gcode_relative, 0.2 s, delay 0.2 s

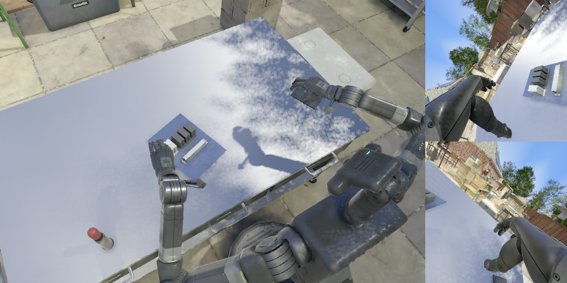R 520 -293 256, 41 11 -91, 87 24 42, 66, tips 15 6 124, 24 87 125, 6 87 125, -10 41 66, -21 40 59. L 509 359 275, 49 13 -86, -82 41 -40, 96, tips 15 12 123, 21 -106 124, 4 -107 125, -13 -107 122, -28 -104 102. Base. Camera 26 474 1244, 41 -28 -87, -50 -86 4

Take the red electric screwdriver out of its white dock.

T1 G91 G1 X-0.4 Y0.3 Z0.3 A0.0 B0.0 C0.0 S65.9
T2 G91 G1 X-14.8 Y42.1 Z-6.6 A10.7 B-2.9 C-1.9 S96.0
